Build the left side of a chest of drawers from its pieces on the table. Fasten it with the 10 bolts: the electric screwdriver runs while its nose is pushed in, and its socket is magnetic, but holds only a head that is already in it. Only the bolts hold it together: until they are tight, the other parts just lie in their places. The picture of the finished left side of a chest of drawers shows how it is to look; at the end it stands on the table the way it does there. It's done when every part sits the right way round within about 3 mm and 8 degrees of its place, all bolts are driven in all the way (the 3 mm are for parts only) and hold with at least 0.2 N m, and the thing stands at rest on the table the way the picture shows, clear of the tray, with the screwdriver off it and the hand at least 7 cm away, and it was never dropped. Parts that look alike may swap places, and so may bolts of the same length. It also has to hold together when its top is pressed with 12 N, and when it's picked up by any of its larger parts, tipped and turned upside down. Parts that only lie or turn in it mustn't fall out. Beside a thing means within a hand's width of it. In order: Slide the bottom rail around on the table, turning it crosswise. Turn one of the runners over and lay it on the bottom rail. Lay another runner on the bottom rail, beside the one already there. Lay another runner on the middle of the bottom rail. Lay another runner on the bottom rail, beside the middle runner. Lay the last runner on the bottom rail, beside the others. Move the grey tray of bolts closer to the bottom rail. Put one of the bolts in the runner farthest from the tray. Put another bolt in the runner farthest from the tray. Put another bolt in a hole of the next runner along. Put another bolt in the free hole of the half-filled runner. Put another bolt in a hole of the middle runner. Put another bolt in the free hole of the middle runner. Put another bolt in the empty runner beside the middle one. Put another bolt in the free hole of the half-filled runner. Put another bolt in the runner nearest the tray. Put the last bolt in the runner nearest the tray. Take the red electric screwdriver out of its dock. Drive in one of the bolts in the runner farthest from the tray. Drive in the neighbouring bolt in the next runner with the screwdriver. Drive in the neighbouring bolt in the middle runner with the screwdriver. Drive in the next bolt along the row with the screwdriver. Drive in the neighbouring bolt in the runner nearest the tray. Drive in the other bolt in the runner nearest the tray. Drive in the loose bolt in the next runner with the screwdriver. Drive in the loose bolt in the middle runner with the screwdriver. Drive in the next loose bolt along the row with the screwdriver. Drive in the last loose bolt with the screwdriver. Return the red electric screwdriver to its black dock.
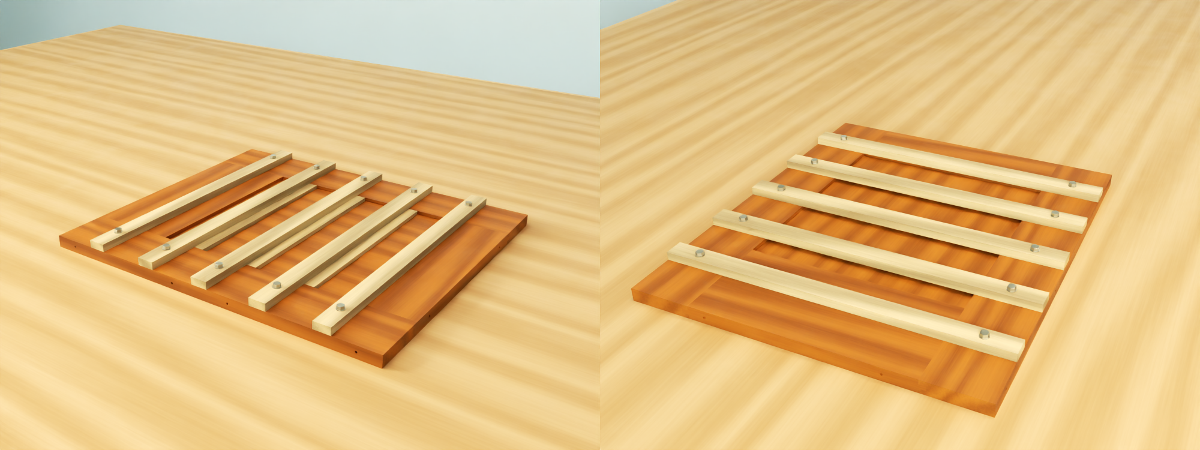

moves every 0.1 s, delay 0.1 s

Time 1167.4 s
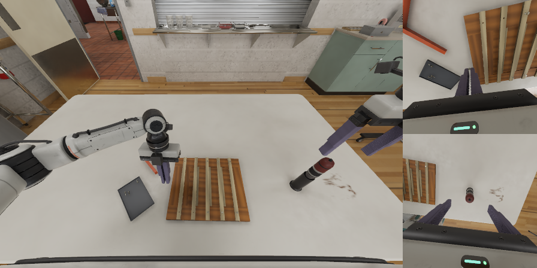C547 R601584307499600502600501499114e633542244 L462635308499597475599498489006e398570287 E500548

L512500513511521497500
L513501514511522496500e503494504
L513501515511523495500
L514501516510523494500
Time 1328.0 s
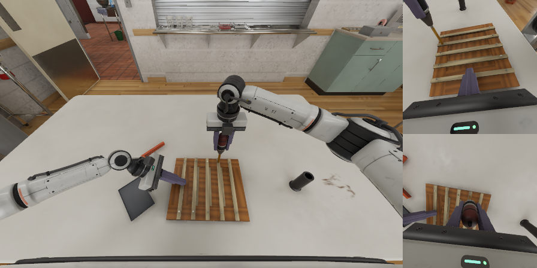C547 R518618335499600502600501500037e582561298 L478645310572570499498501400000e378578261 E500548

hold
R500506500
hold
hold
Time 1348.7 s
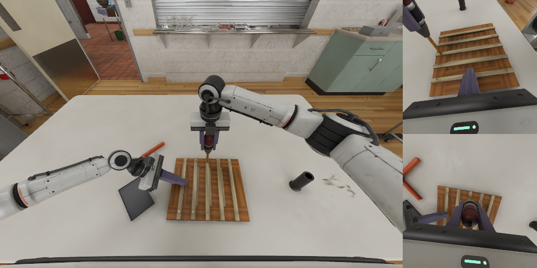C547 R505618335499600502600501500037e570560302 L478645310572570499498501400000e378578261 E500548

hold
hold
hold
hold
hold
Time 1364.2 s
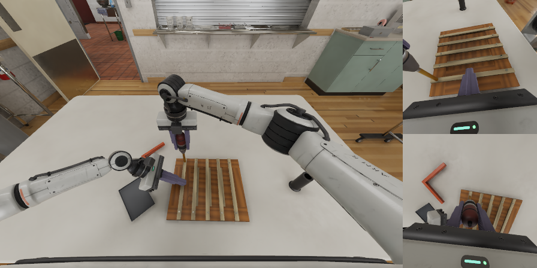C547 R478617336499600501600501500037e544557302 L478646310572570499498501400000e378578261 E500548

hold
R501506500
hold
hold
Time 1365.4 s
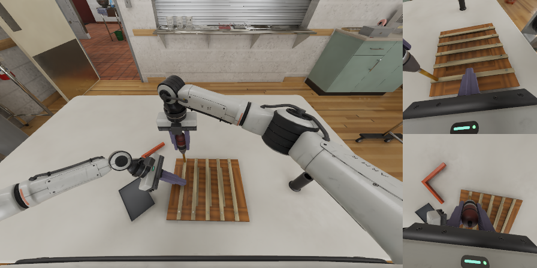C547 R478618336499600502600501500037e544557302 L478646310572570499498501400000e378578261 E500548

R501506500
hold
R501506501
hold
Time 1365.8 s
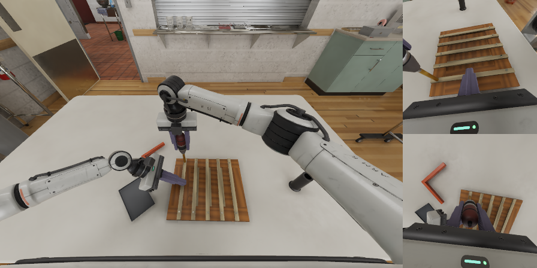C547 R478618336499600502600501500037e544557302 L478646310572570499498501400000e378578261 E500548

hold
R501506500
hold
hold
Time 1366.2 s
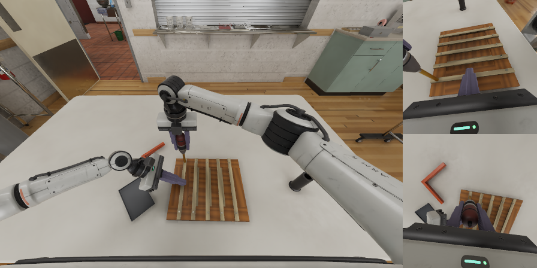C547 R478618336499600502600501500037e543557302 L478646310572570499498501400000e378578261 E500548

R501506501
hold
hold
R501506500
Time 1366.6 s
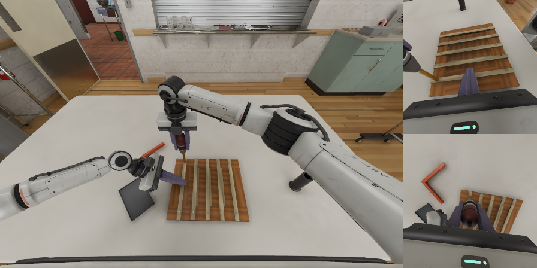C547 R478618336499600501600501500037e543557302 L478646310572570499498501400000e378578261 E500548

hold
hold
hold
hold
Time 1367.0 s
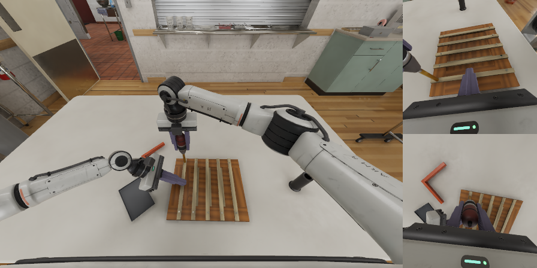C547 R478618336499600502600501501037e544558302 L478646310572570499498501400000e378578261 E500548

hold
hold
hold
hold
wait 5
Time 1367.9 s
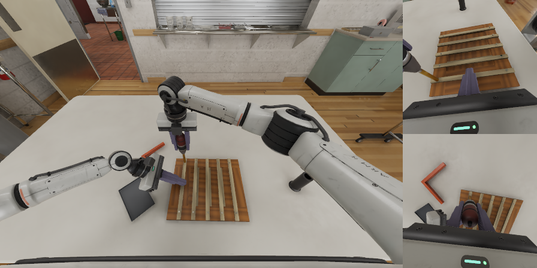C547 R478618336499600502600501500037e544558302 L478646310572570499498501400000e378578261 E500548

hold
hold
hold
hold
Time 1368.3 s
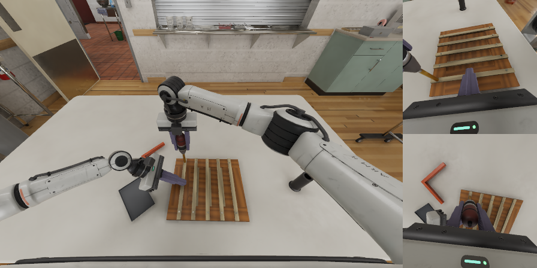C547 R478618336499600502600501500037e544558302 L478646310572570499498501400000e378578261 E500548

hold
hold
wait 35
R501503500
R501500500
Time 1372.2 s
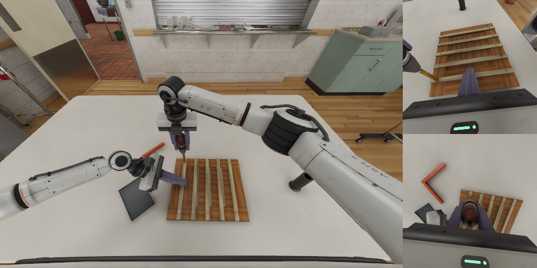C547 R478618336499600502600501500037e543558302 L478646310572570499498501400000e378578261 E500548

R501494500
R502487499
R505482495
R507482489
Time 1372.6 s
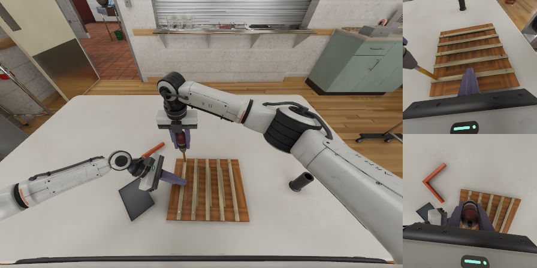C547 R479614335499600502600501500037e544556302 L478646310572570499498500400000e378578261 E500548

R512487480
R518491472
R522495465e532500502
R523498461
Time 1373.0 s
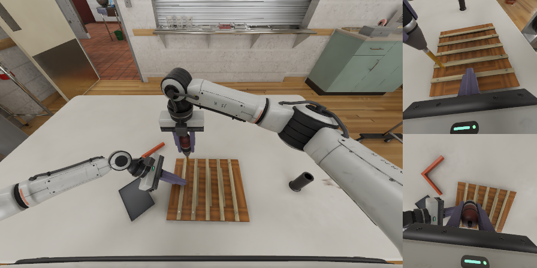C547 R485609325499600502600501500037e553556303 L478646310572570499498501400000e378578261 E500548

R518500460e526494500
R510501460e516492500
R499500460
R489500460
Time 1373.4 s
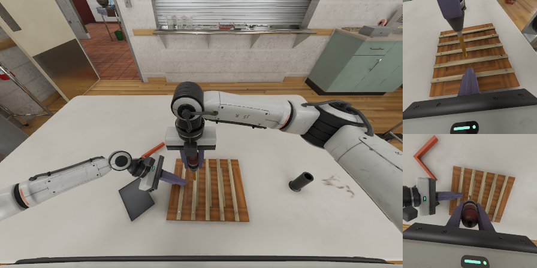C547 R491610308499600502600501500037e564554304 L478646310572570499498501400000e378578261 E500548

R481499462
R477499465e475490503
R477499468
R480499472
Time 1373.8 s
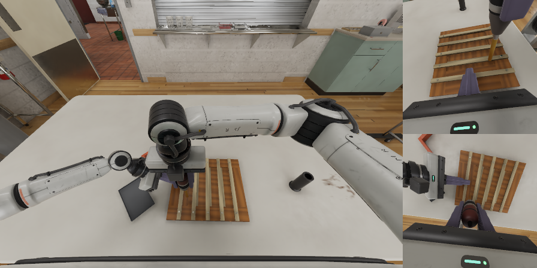C547 R483609292500600502600500500037e557552304 L478645310572570499498501400000e378578261 E500548

R485499479
R491500487
R496500494
hold
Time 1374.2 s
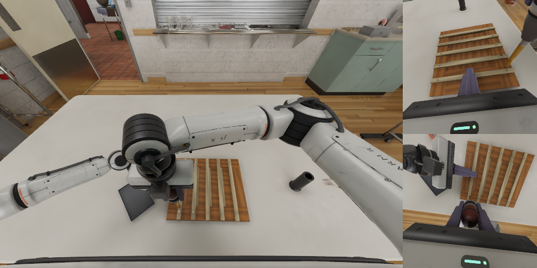C547 R477609283499600502600501500037e548552304 L478645310572570499498501400000e378578261 E500548

hold
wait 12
R499499500
hold
hold
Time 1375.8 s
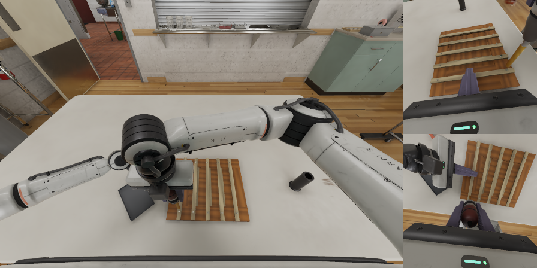C547 R477609283499600501600501500037e548552304 L478645310572570499498501400000e378578261 E500548

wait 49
R500502499
R500505498
R500509496
R500511496
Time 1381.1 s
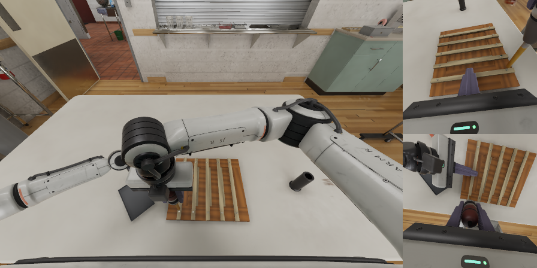C547 R477610283499600501600501500037e548553304 L478645310572570499498501400000e378578261 E500548

R500510498
R499507499
R499505500
R500504501
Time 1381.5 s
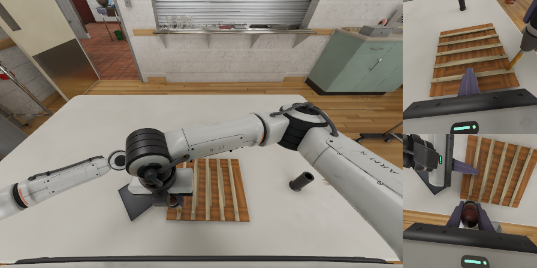C547 R477614281499600501600501500037e548555303 L478645310572570499498501400000e378578261 E500548

R500503501
R501505501
R500506501
R500507501
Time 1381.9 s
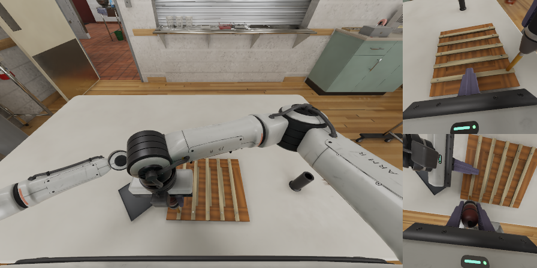C547 R477616282499600501600501500037e548555303 L478645310572570499498501400000e378578261 E500548

hold
R501506500
R501506501
hold
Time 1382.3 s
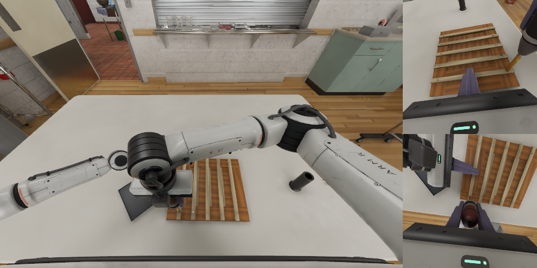C547 R477617282499600502600501500037e548556303 L478645310572570499498501400000e378578261 E500548

hold
R500504500
hold
hold
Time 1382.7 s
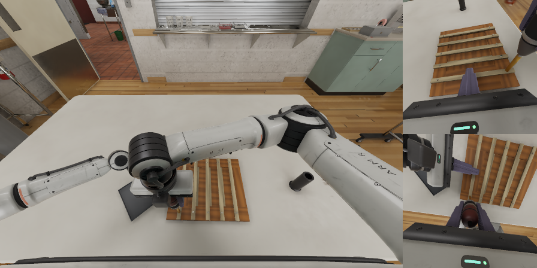C547 R477617282499600502600501500037e547556303 L478645310572570499498501400000e378578261 E500548

R500504501
hold
R500505501
hold
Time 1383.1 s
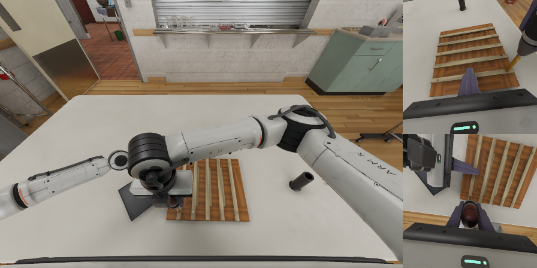C547 R477617282499600501600501500037e547556303 L478645310572570499498501400000e378578261 E500548

hold
hold
R501505500
hold
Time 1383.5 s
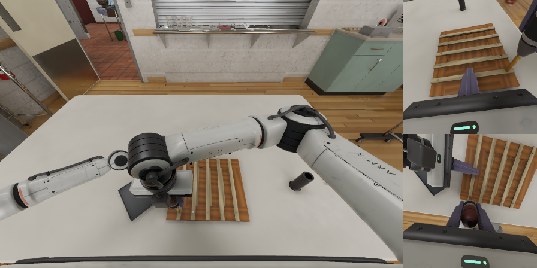C547 R477617282499600501600501500037e547556303 L478645310572570499498501400000e378578261 E500548

hold
R500505501500501500500
hold
hold
